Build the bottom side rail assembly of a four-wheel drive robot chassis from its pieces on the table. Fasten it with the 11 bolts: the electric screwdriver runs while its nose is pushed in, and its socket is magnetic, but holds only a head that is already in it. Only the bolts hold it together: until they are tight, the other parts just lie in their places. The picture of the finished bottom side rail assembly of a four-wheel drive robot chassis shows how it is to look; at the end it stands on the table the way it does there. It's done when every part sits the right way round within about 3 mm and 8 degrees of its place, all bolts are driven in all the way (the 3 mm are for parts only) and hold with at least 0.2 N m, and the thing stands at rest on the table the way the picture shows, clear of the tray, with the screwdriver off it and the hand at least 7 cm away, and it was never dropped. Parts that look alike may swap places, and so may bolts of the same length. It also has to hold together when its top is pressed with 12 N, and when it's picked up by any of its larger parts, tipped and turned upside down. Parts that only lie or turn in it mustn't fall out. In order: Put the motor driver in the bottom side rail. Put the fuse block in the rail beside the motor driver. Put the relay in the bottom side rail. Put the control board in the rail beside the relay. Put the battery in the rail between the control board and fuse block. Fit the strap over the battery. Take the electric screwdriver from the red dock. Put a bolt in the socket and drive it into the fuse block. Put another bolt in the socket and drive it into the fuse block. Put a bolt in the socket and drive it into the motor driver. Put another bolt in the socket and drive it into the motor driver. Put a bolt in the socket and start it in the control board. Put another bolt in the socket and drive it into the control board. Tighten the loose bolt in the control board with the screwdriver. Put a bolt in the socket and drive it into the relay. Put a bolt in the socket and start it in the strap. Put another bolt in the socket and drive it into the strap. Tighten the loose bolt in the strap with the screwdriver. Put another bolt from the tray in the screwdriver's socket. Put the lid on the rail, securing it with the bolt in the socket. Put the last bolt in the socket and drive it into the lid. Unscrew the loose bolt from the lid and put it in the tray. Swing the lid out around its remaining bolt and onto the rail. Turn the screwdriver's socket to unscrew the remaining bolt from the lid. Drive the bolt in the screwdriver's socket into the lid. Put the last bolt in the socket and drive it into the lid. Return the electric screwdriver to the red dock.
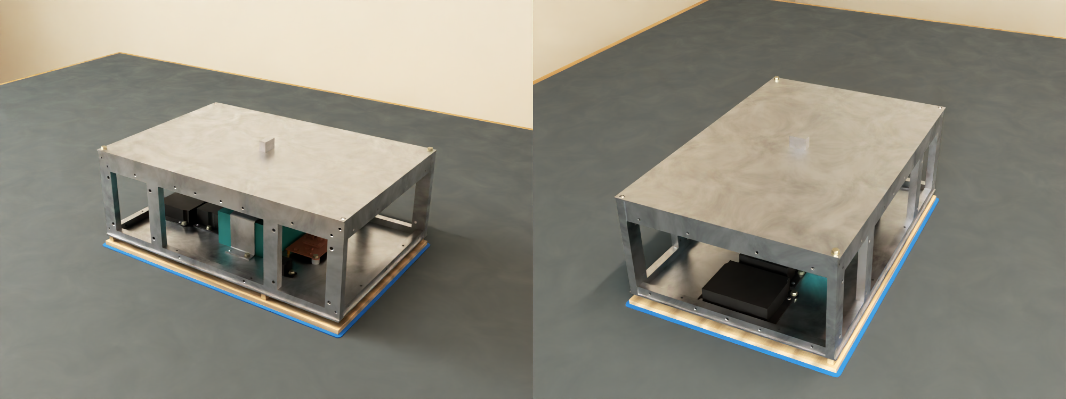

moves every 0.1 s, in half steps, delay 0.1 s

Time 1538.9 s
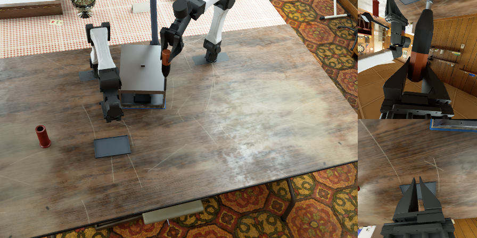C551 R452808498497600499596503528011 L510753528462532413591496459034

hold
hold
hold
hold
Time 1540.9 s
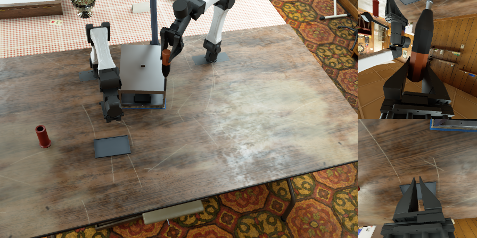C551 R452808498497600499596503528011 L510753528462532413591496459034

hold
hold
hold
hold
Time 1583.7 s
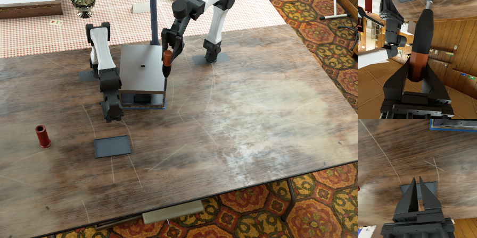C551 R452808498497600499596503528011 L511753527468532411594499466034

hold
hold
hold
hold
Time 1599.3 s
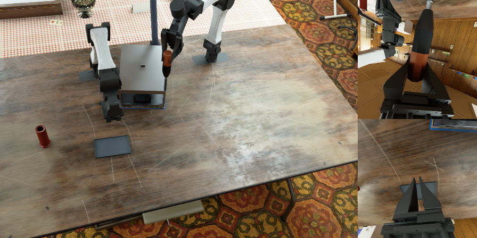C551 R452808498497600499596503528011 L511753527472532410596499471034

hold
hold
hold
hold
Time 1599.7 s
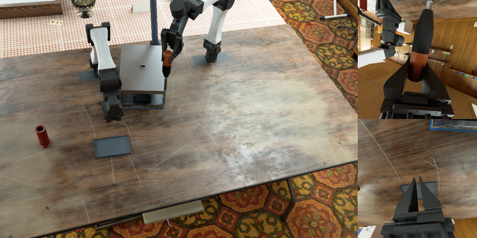C551 R452808498497600499596503528011 L511753527472532410596499471034

hold
hold
hold
hold
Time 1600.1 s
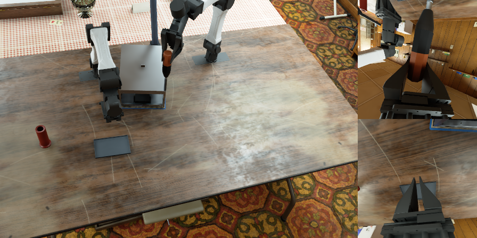C551 R452808498497600499596503528011 L511753527472532410596499471034

hold
hold
hold
hold
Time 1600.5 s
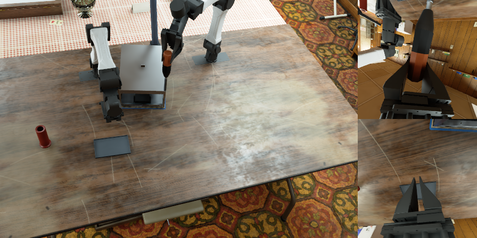C551 R452808498497600499596503528011 L511753527472532410596499471034

hold
hold
hold
hold
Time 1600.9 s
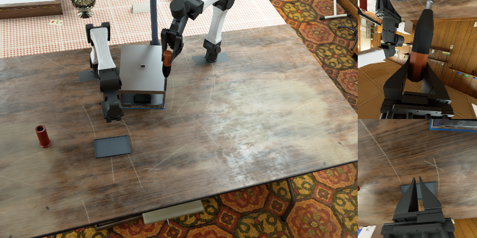C551 R452808498497600499596503528011 L511753527472532410596499471034

hold
hold
hold
hold
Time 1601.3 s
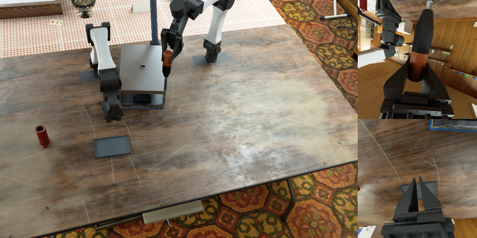C551 R452808498497600499596503528011 L511753527472532410596499471034

hold
hold
hold
hold
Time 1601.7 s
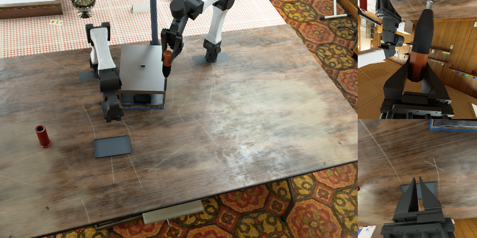C551 R452808498497600499596503528011 L511753527473532410596499471034

hold
hold
hold
hold
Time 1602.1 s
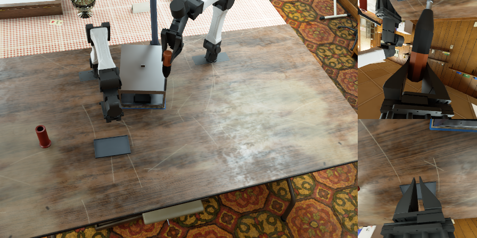C551 R452808498497600499596503528011 L511753527473532410596499471034

hold
hold
hold
hold
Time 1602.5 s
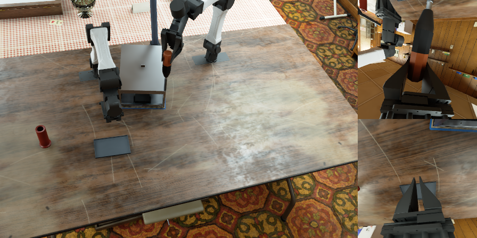C551 R452808498497600499596503528011 L511753527473532409596499471034

hold
hold
hold
hold
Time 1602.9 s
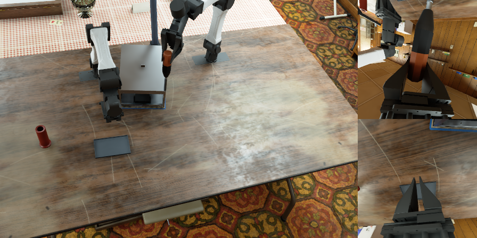C551 R452808498497600499596503528011 L511753527473532409596499471034

hold
hold
hold
hold
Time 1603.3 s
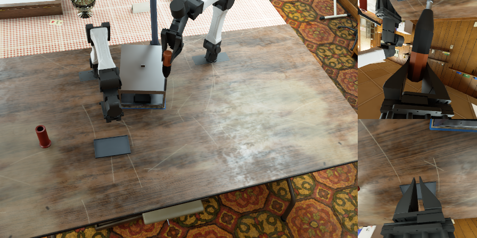C551 R452808498497600499596503528011 L511753527473532409596499471034

hold
hold
hold
hold
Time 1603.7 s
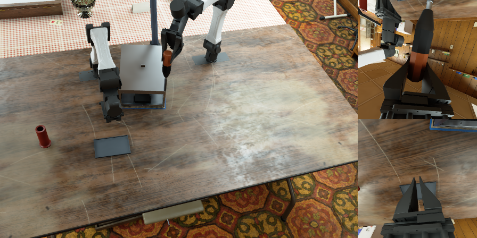C551 R452808498497600499596503528011 L511753527473532409596499471034

hold
hold
hold
hold
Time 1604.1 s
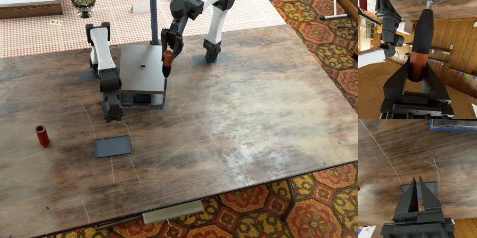C551 R452808498497600499596503528011 L511753527473532409596499471034

hold
hold
hold
hold
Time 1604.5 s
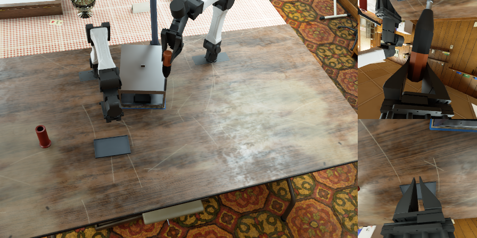C551 R452808498497600499596503528011 L511753527473532409596499471034

hold
R502496505
R506488514501502503500
R515476528499506502500
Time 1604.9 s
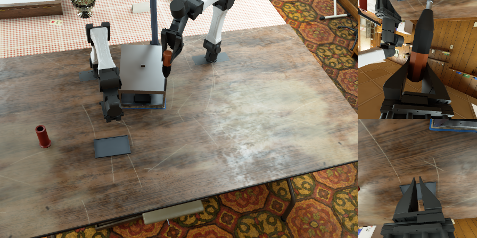C551 R453808498497600500596503528011 L511753527473532409596499471034

R526464542499512502500
R536456554498520499500
R544454560497528496497
R549454563496536494508
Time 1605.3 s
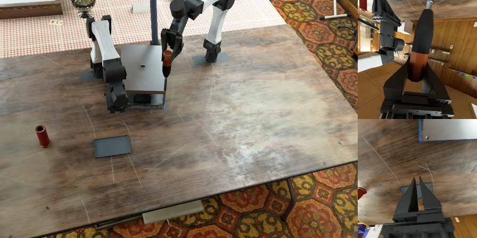C551 R458801506497600499598503519009 L511753527473532409596499471034

R553458563496540491497
R562464563496538489497
R573470564499536488500
R575476560500530487497
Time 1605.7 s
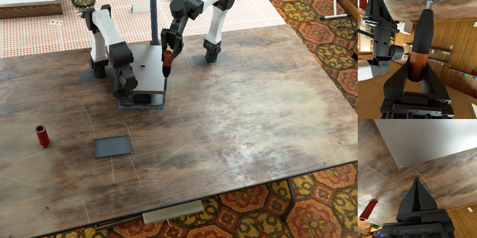C551 R467794517502600497600498498001 L511753527473532409596499471034

R571486554502524487500
R558494545501516489500
R542498532502512492500
R525500522
